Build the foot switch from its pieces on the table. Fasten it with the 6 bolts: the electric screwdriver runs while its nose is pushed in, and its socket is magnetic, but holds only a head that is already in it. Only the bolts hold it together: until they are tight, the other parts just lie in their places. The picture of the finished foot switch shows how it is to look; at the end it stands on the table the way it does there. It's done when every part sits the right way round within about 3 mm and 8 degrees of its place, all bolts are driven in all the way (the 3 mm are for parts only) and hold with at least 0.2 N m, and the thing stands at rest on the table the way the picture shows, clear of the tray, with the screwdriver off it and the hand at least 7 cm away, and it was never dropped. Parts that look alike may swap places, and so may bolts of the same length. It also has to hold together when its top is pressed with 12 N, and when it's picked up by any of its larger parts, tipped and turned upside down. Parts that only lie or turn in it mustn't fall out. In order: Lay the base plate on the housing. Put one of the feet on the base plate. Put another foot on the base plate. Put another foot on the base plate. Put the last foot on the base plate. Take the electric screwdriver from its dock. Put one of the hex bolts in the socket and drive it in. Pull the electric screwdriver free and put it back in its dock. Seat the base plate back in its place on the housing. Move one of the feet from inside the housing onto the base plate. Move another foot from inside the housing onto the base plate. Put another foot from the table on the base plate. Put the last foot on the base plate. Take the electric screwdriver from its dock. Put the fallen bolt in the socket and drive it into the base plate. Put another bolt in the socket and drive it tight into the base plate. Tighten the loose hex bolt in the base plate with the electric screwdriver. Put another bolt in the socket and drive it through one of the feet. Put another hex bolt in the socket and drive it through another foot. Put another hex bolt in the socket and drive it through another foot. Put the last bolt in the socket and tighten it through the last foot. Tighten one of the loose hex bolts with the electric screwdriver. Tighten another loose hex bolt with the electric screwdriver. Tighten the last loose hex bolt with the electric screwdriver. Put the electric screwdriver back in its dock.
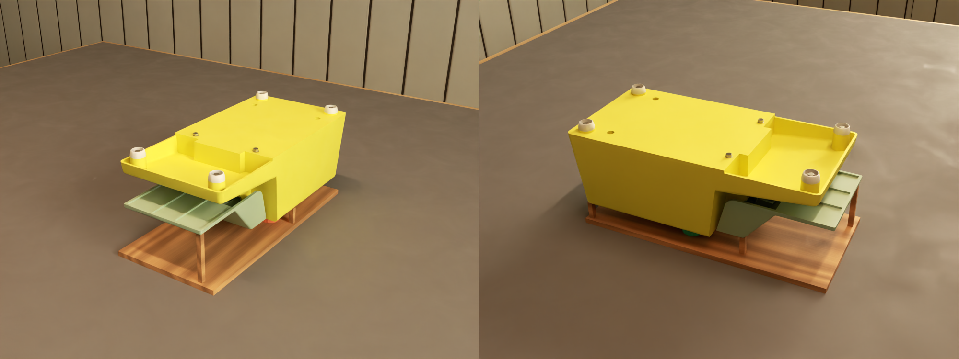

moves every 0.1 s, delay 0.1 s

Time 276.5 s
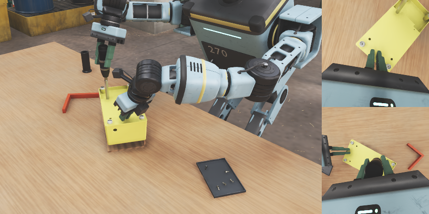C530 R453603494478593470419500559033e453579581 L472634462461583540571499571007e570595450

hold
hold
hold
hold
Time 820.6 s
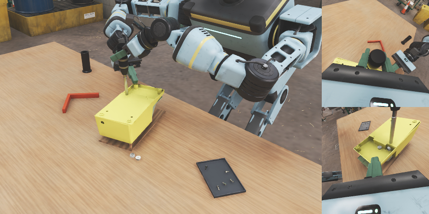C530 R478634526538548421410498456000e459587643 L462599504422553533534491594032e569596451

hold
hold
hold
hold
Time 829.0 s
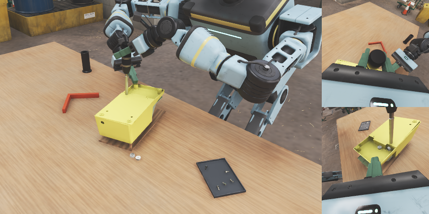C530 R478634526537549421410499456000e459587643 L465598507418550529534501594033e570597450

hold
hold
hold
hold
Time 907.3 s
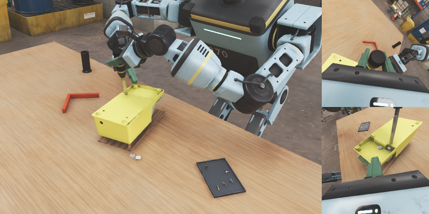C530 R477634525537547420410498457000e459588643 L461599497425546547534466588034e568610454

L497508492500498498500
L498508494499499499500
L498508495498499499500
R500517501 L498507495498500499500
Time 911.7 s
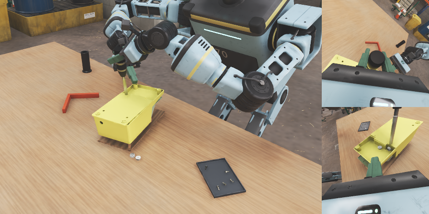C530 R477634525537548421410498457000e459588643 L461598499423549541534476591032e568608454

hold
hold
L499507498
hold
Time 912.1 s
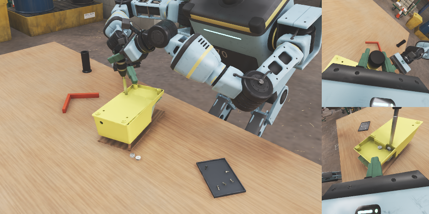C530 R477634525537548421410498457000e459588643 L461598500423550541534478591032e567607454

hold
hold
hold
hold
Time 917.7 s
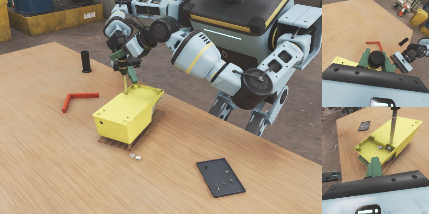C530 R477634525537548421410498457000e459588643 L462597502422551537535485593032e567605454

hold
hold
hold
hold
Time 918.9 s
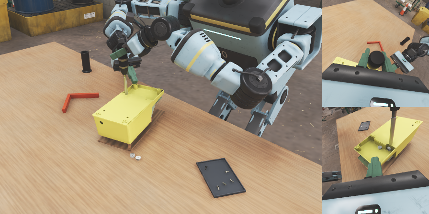C530 R477634525537548421410498457000e459588643 L463597504422552534535490593032e566605454

hold
hold
hold
hold
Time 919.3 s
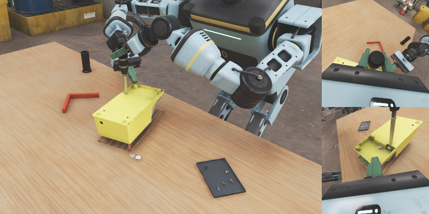C530 R477634525537548421410498457000e459588643 L463597505422552534535491593032e566604454

hold
hold
hold
hold
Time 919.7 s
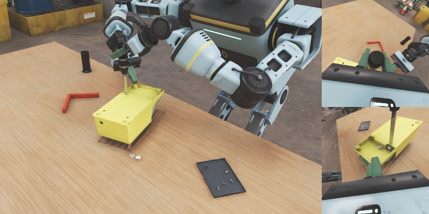C530 R477634525537548421410498457000e459588643 L463597505422552534535491593032e566604454

hold
hold
hold
hold
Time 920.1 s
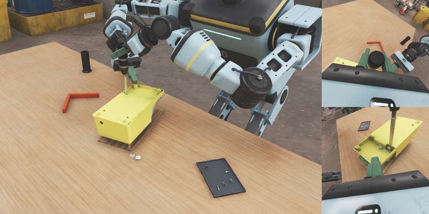C530 R477634525537548421410498457000e459588643 L463597505422552534535491593032e566604454

hold
hold
hold
hold
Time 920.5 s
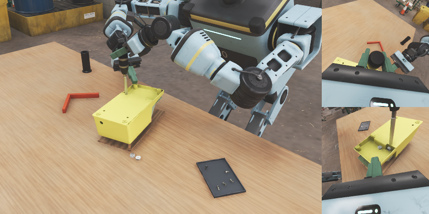C530 R477634525537548421410498457000e459588643 L463597505422552534535491593032e566604454

hold
hold
hold
hold
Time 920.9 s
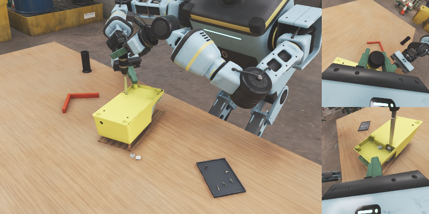C530 R477634525537548421410498457000e459588643 L463597505422552534535491593032e566604454

hold
hold
hold
hold
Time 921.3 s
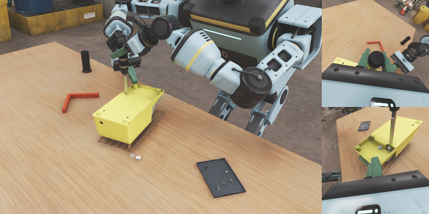C530 R477634525537548421410498457000e459588643 L463597505422552534535491593032e566604454

hold
hold
hold
hold
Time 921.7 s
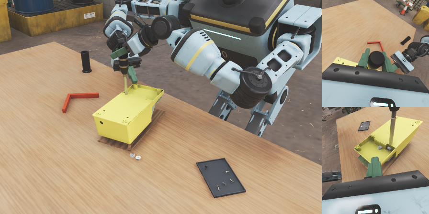C530 R477634525537548421410498457000e459588643 L463597505422552534535491593032e566604454

L499506499
L499507501497500499500
L499506502496500499500
L499505503496499499500
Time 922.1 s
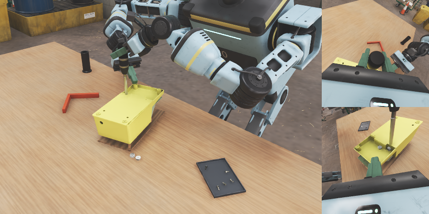C530 R477634525537548421410498457000e459588643 L463597505421552533535493593032e566604454

L500506503496500499500
L500505504495500499500
L500505502496500499500
hold
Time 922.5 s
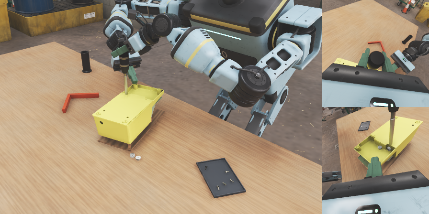C530 R477634525537548421410498457000e459588643 L463597507421553531534497594032e565603455

hold
hold
hold
L499506500
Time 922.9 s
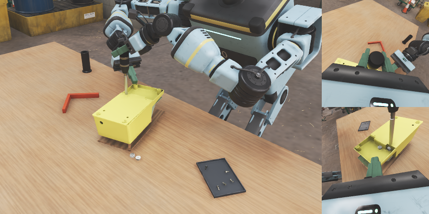C530 R477634525537548421410498457000e459588643 L463597507421553531535498594032e565603455

hold
hold
hold
hold
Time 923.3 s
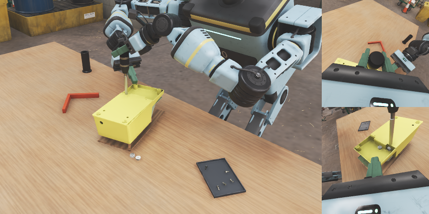C530 R477634525537548421410498457000e459588643 L463597507421553530534498594032e565603455

hold
hold
hold
hold
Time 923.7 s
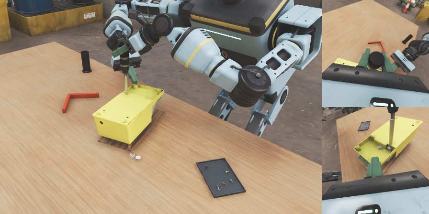C530 R477634525537548421410498457000e459588643 L463597507421553531535498594032e565603455

hold
hold
hold
hold
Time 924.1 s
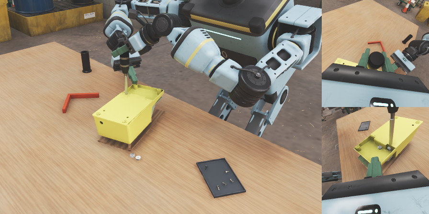C530 R477634525537548421410498456000e459588643 L463597507421553531535498594032e565603455

hold
hold
hold
hold
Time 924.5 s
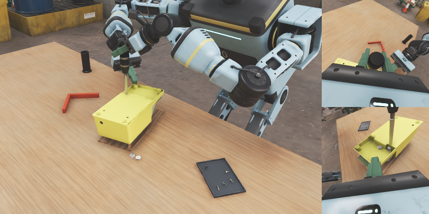C530 R477634525537548421410498457000e459588643 L463597507421553531535498594032e565603455

hold
hold
hold
hold
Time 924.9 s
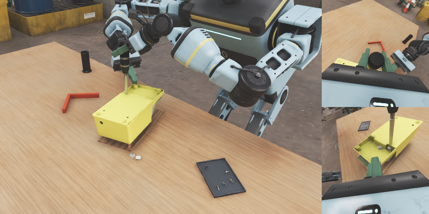C530 R477634525537548421410498457000e459588643 L463597507421553530534498594032e565603455

hold
hold
hold
hold
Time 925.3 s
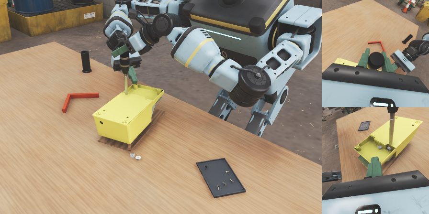C530 R477634525537548421410498457000e459588643 L463597507421553530535498594032e565603455

hold
hold
hold
hold
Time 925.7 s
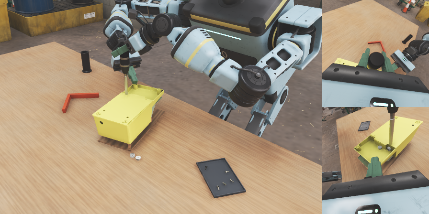C530 R477634525537548421410498457000e459588643 L463597507421553531535498594032e565603455

hold
hold
hold
hold
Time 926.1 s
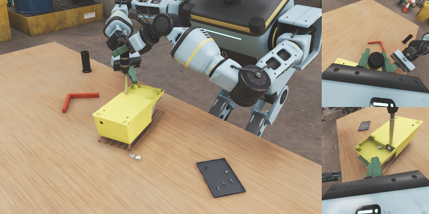C530 R477634525537548421410498457000e459588643 L463597507421553530535498594032e565603455

hold
hold
hold
hold
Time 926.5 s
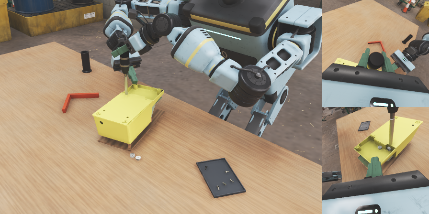C530 R477634525537548421410498457000e459588643 L463597507421553531535498594032e565603455

hold
hold
hold
hold
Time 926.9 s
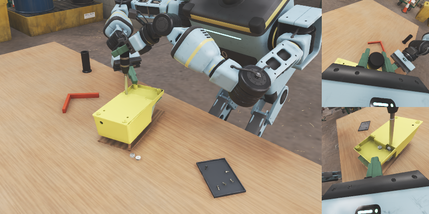C530 R477634525537548421410498457000e459588643 L463597507421553531535498594032e565603455

hold
hold
hold
hold
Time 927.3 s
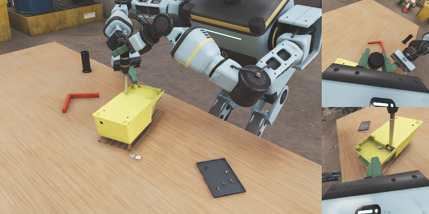C530 R477634525537548421410498457000e459588643 L463597507421553530535498594032e565603455

hold
hold
hold
hold
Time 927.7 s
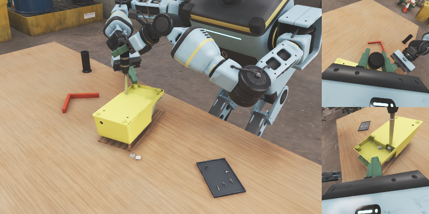C530 R477634525537548421410498457000e459588643 L463597507421553530535498594032e565603455

hold
L499505499
hold
hold
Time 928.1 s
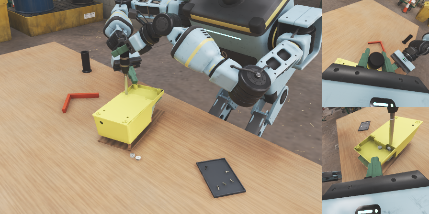C530 R477634525537548421410498457000e459588643 L463596507421553530534498594032e565603455

L499505500
hold
hold
hold
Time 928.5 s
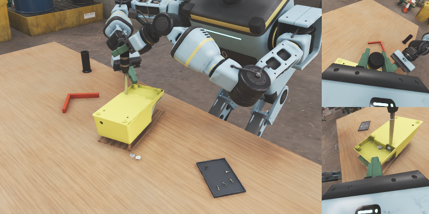C530 R477634525537548421410498456000e459588643 L463596507421553530535498594032e565603455

hold
hold
L499505499
hold
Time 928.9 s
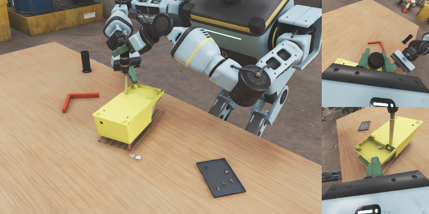C530 R477634525537549421410498456000e459588643 L463596507421553530535498594032e565603455

hold
L499507499
L499509499
L499510500
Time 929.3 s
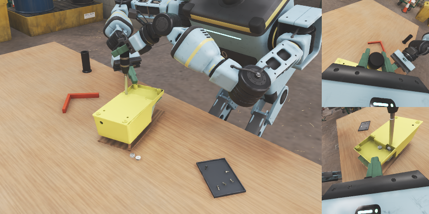C530 R477634525537548421410498456000e459588643 L463597507421553531535498594032e565603455

L499510500
L498509500
L499509500
hold
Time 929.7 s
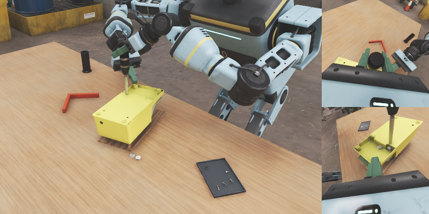C530 R477634525537548421410498457000e459588643 L463598507422555528534499594033e565602455

R500515501 L500507499
hold
hold
L500507498
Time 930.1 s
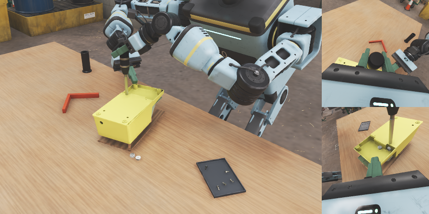C530 R477634525537548421410498457000e459588643 L463598508421555528533500594032e564602455

hold
hold
L499510496
hold
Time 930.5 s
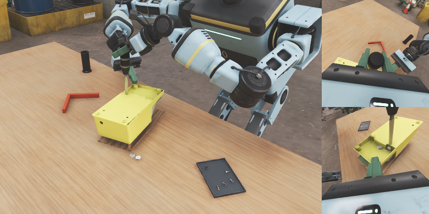C530 R477634525537549421410498457000e459588643 L463597507421553530534497594033e566604455

L499508501
hold
hold
hold
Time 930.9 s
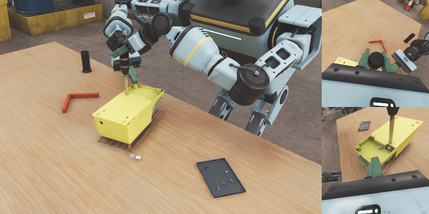C530 R477634525537548421410498457000e459588643 L463598507422555528533499594033e565602455

hold
Le501515503
hold
L500506497
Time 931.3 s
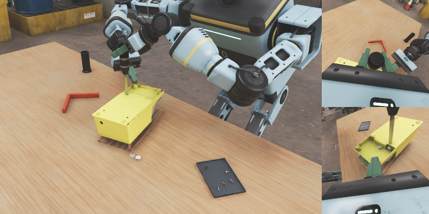C530 R477634525537548421410498457000e459588643 L463598508422555529535500594033e564603456

L500505497
L500503498
hold
hold
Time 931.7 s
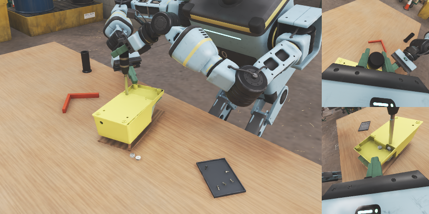C530 R477634525537548421410498456000e459588643 L463597508422555529535500594033e564604456

hold
hold
hold
hold
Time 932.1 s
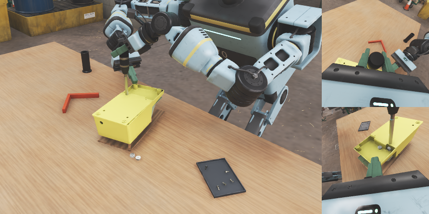C530 R477634525537548421410498456000e459588643 L463597508422555529535500594033e564604456

hold
hold
hold
hold
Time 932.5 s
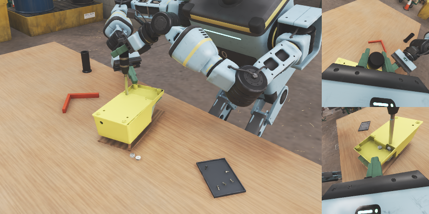C530 R477634525537548421410498456000e459588643 L463597508422555529535499594033e564604456

hold
hold
hold
hold
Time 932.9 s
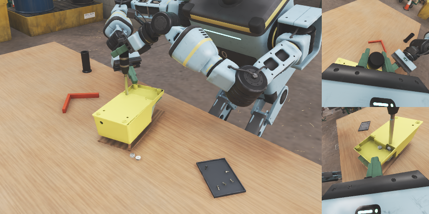C530 R477634525537548421410498456000e459588643 L463597508422555529535500594033e564604456

hold
hold
hold
hold
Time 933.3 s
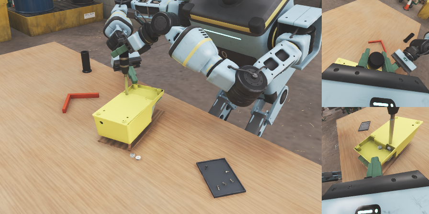C530 R477634525537548421410498456000e459588643 L463597508422555529535499594033e564604456

hold
hold
hold
hold
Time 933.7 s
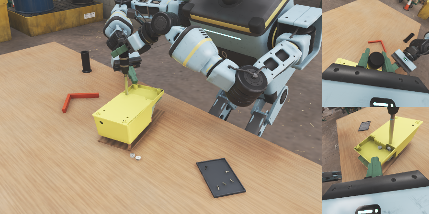C530 R477634525537548421410498456000e459588643 L463597508422555529535500594033e564604456

hold
hold
hold
hold
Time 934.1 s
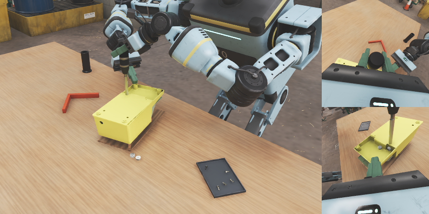C530 R477634525537548421410498456000e459588643 L463597508422555529535500594033e564604456

hold
hold
hold
hold
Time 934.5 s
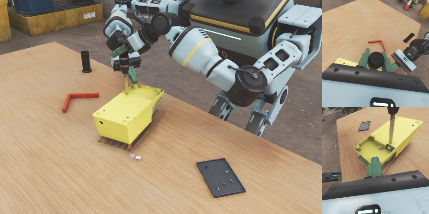C530 R477634525538548421410499456000e459588643 L463597508422555529535499594033e564604456

hold
hold
hold
hold
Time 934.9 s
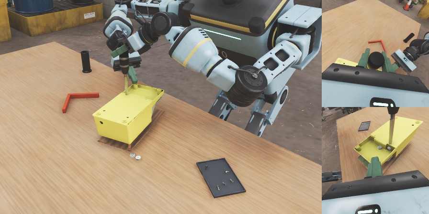C530 R477634525537548421410499456000e459588643 L463597508422555529535499594033e564604456

hold
L501504498
L501503498
hold
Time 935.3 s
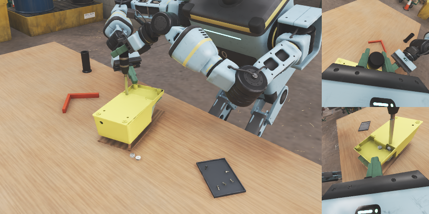C530 R477634525538548421410499456000e459588643 L463597508422555529535499594033e564604456

L501503498
hold
hold
L501504498
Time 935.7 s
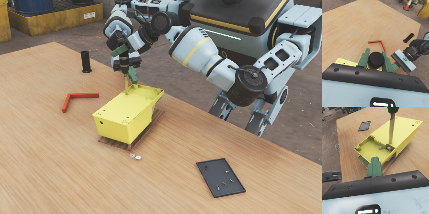C530 R477634525538548421410499456000e459588643 L463597508422555529535499594033e564604456

hold
hold
hold
hold
